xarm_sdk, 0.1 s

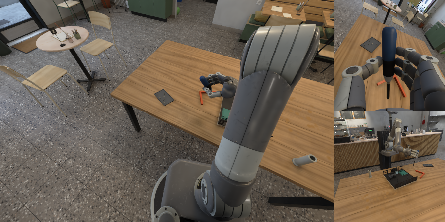R 607 45 238, 46 78 -42, 87 -31 37, 26, tips 0 -26 176, 30 22 177, 0 23 178, -30 24 178. Base. Head 12 56. Camera 10 171 788, 55 12 -83, 21 -98 0
arm.set_servo_cartesian([606.8, 45.3, 238.3, 138.4, -55.8, 106.6])
arm.set_gripper_position(144)
arm.move_thumb(0.0, -26.5, 175.7)
arm.move_index(30.3, 21.7, 177.0)
arm.move_middle(0.0, 22.6, 177.6)
arm.move_ring(-30.3, 23.6, 178.0)
base.move(0.0, 0.0, 0.0)
head.move(12.0, 56.0)

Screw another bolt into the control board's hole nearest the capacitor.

arm.set_servo_cartesian([612.0, -4.8, 237.3, 137.6, -62.8, 104.5])
arm.set_gripper_position(60)
arm.move_thumb(0.0, -3.0, 166.7)
arm.move_index(30.3, 9.1, 172.5)
arm.move_middle(0.0, 8.5, 172.5)
arm.move_ring(-30.3, 10.1, 173.7)
